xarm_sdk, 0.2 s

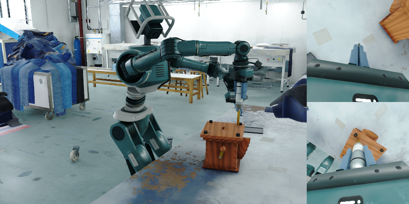R 581 -204 307, 3 3 -100, 77 -64 0, 31. L 546 36 154, 36 -44 -83, -71 -70 6, 2. Base. Camera 816 -1626 623, -41 88 -24, 91 42 -2
right.set_servo_cartesian([580.6, -203.5, 307.4, 180.0, -2.4, 50.1])
right.set_gripper_position(239)
left.set_servo_cartesian([546.3, 36.5, 154.5, 176.0, -34.0, -43.5])
left.set_gripper_position(17)
base.move(0.0, 0.0, 0.0)

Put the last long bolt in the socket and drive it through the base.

right.set_servo_cartesian([581.3, -204.0, 301.8, 180.0, -2.6, 50.1])
right.set_gripper_position(0)
left.set_servo_cartesian([542.9, 2.5, 167.5, 175.4, -48.4, -56.2])
left.set_gripper_position(37)
base.move(0.0, -0.2, 0.0)
